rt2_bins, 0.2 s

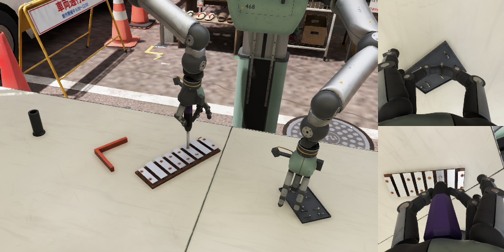R 504 -183 141, -9 -9 -99, -84 54 2, 21, tips 0 -20 144, 23 77 145, 0 19 145, -23 78 145. L 619 200 32, -1 -6 -100, -99 16 0, 0, tips 0 8 128, 23 -86 141, 0 -5 130, -23 -86 141. Base. Camera 1496 111 808, -80 -24 -56, -29 96 1

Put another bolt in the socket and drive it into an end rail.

0 128 128 128 128 128 128 243 128 128 128 128 128 128 128 128 128 128 128 128 128 128 128 128 128 128 255 128 128 128 128 128 128 128 128 128 128 128 128 128 128 128
